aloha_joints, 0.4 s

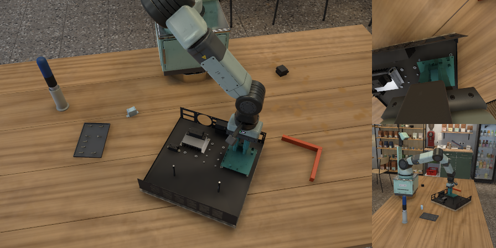R joints 17 66 43 101 -68 43 -83, 473 84 50, 0 -1 -100, 53 85 -1, 21. Camera 1050 -164 892, -64 8 -76, 15 99 -2
[0.295, 1.160, 0.753, 1.764, -1.185, 0.751, -1.455, 0.23]

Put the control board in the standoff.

[0.284, 1.173, 0.738, 1.761, -1.199, 0.737, -1.441, 0.16]
